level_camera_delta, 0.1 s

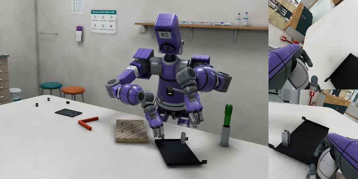R 159 535 1244, 28 96 5, 15 0 -99, 12, tips 17 28 106, 17 66 108, 6 44 74, -10 40 66. L 270 398 1059, 24 97 0, 2 0 100, 15, tips 17 -25 107, 17 -68 108, 6 -43 74, -10 -40 66. Base. Camera 1324, 1 23 97, 100 -4 0

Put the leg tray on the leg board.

R499502500500500500501t499501500i500500500m500500500r500500500 L506554477499489496485t501488495i503516493m500500498r500500498 B500500500
